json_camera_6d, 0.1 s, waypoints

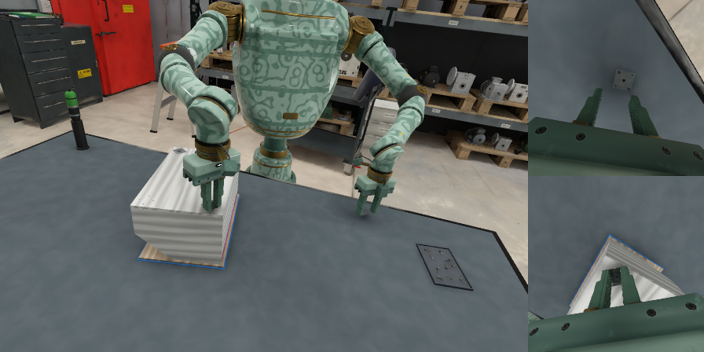R -115 59 651, -10 86 50, -74 28 -61, 16. L 330 108 944, -10 86 50, 95 -7 30, 42. Base. Camera 574, 10 -86 -51
{"right": {"position": [-0.115, 0.059, 0.651], "rotation": [0.664, 0.433, -0.609, -0.741, 0.276, -0.612], "gripper": 0.016}, "left": {"position": [0.330, 0.108, 0.944], "rotation": [-0.298, -0.506, 0.809, 0.950, -0.072, 0.305], "gripper": 0.042}, "base": [0.000, 0.000, 0.000]}

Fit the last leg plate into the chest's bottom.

{"right": {"position": [-0.111, 0.058, 0.656], "rotation": [0.665, 0.433, -0.609, -0.741, 0.277, -0.612], "gripper": 0.013}, "left": {"position": [0.330, 0.108, 0.944], "rotation": [-0.298, -0.506, 0.809, 0.950, -0.072, 0.305], "gripper": 0.042}, "base": [0.000, 0.000, 0.000]}
